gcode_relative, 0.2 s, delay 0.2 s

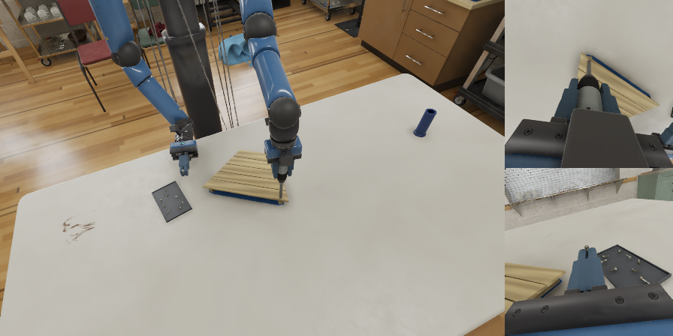R 410 -183 79, 96 -26 -9, -26 -97 0, 2. L 626 91 175, 0 0 -100, -22 -98 0, 33. Base. Camera 1102 -160 832, -61 20 -76, 38 92 -6

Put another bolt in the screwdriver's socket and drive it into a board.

T1 G91 G1 X0.0 Y0.0 Z0.0 A0.0 B0.0 C0.0 S0.0
T2 G91 G1 X0.0 Y0.0 Z0.0 A0.0 B0.0 C0.0 S0.0
